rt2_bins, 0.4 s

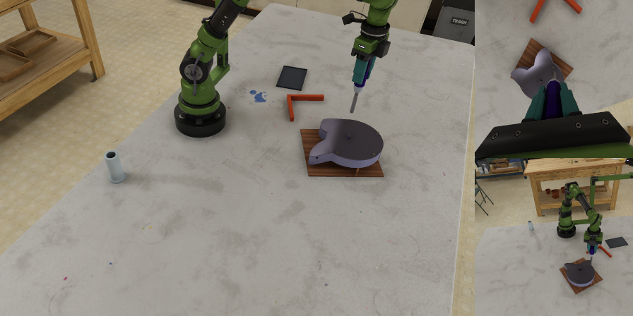R 452 135 234, 0 0 -100, 31 95 0, 28. Camera 542 -841 811, -31 64 -70, 90 44 1

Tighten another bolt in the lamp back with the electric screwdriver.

0 129 128 117 129 129 128 255
